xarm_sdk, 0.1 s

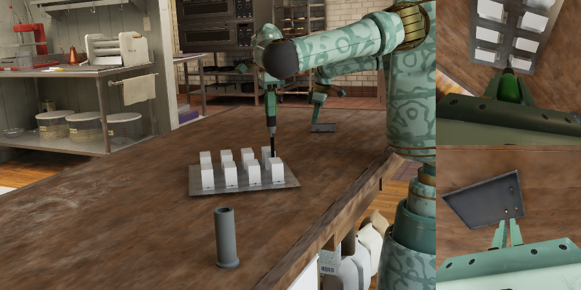R 519 -330 42, 22 5 -97, -23 97 0, 9. L 445 224 194, 0 1 -100, 57 -82 -1, 34. Base. Camera -202 1546 476, 52 -82 -25, -85 -52 -7
right.set_servo_cartesian([519.1, -329.6, 42.0, -179.8, 13.0, -166.8])
right.set_gripper_position(71)
left.set_servo_cartesian([445.5, 223.8, 193.8, -179.5, -0.5, 34.9])
left.set_gripper_position(263)
base.move(0.0, 0.0, 0.0)

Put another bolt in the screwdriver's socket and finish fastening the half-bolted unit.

right.set_servo_cartesian([519.0, -329.7, 42.0, -179.8, 13.1, -166.9])
right.set_gripper_position(74)
left.set_servo_cartesian([448.2, 223.8, 194.3, -179.5, -0.5, 34.9])
left.set_gripper_position(7)
